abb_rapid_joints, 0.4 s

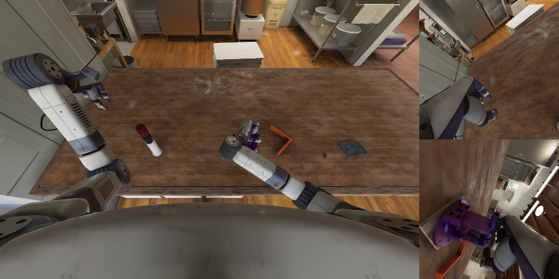R joints 20 22 -55 105 -44 -101 10, 502 -237 100, 13 -92 -38, 99 13 1, 15, tips 17 25 107, 18 66 108, 6 44 66, -10 42 59, -21 41 54. L joints 33 17 21 113 13 -113 -8, 530 409 267, 0 0 -100, -99 -17 0, 12, tips 15 -27 124, 15 -66 126, 6 -43 74, -10 -40 66, -21 -39 60. Torso joints 720. Base. Head 0 58. Camera 119 0 657, 53 0 -85, 0 -100 0
T_ROB_R: MoveAbsJ [20.1,22.4,-54.8,104.9,-44.3,-101.5,9.8], vmax, fine, tool0;
T_ROB_R: g_MoveTo 15.0;
T_ROB_R: Set_thumb [17.4,25.2,107.1];
T_ROB_R: Set_index [17.7,66.5,108.1];
T_ROB_R: Set_middle [6.5,44.0,66.1];
T_ROB_R: Set_ring [-9.8,41.8,59.1];
T_ROB_R: Set_little [-21.3,40.6,53.9];
T_ROB_L: MoveAbsJ [32.7,16.9,21.4,112.9,12.7,-112.7,-8.1], vmax, fine, tool0;
T_ROB_L: g_MoveTo 12.3;
T_ROB_L: Set_thumb [14.8,-27.4,124.3];
T_ROB_L: Set_index [15.3,-66.3,125.7];
T_ROB_L: Set_middle [6.2,-43.0,73.8];
T_ROB_L: Set_ring [-9.8,-39.9,66.2];
T_ROB_L: Set_little [-21.2,-38.8,59.6];
Set_torso [719.8];
Set_base [0.0,0.0,0.0];
Set_head [0.1,58.0];

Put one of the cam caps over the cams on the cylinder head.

T_ROB_R: MoveAbsJ [19.7,22.6,-55.0,104.4,-43.9,-100.3,10.1], vmax, fine, tool0;
T_ROB_R: g_MoveTo 0.1;
T_ROB_R: Set_thumb [16.7,27.0,105.2];
T_ROB_R: Set_index [17.7,61.8,105.8];
T_ROB_R: Set_middle [6.4,44.0,66.6];
T_ROB_R: Set_ring [-9.9,41.4,59.7];
T_ROB_R: Set_little [-20.7,40.3,54.2];
T_ROB_L: g_MoveTo 12.1;
T_ROB_L: Set_thumb [14.9,-27.3,124.1];
T_ROB_L: Set_index [15.2,-66.3,125.1];
T_ROB_L: Set_middle [6.6,-43.1,73.5];
T_ROB_L: Set_ring [-9.8,-39.9,65.6];
T_ROB_L: Set_little [-20.9,-39.1,58.9];
Set_base [0.0,-0.2,0.0];
Set_head [0.2,58.1];
